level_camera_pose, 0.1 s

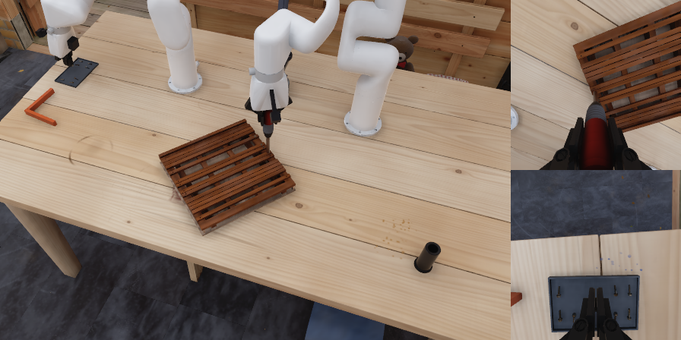R -708 1067 1379, -16 98 9, 39 -1 92, 2. L 29 918 926, 0 100 -1, -99 0 -17, 32. Camera 1122, -1 78 62, 100 1 0
R323767595484598509539499592002 L507729481500600499401500483032

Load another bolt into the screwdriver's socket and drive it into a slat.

R324764586493599509536494593000 L508731481500600498401499483000
